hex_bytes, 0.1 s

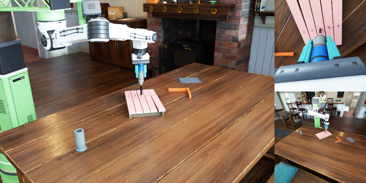R 6 456 1432, 0 100 0, -99 0 -11, 35. Base. Camera 625, -1 36 93, 100 3 0

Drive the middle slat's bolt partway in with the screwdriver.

800800800800800800FFD800800800
